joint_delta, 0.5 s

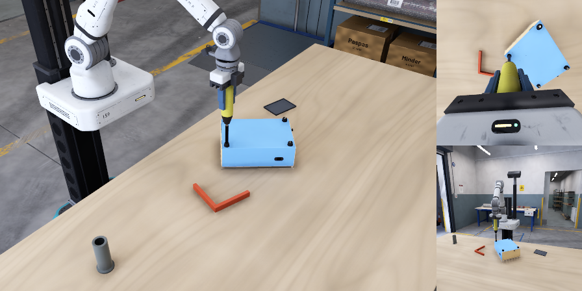R joints -16 26 102 0 51 13, 563 144 260, 0 0 -100, -5 100 0, 38. Torso joints 532. Base. Camera 1318 -759 978, -53 60 -60, 75 66 0

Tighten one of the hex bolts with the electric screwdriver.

R501504502502495499490 B500500500
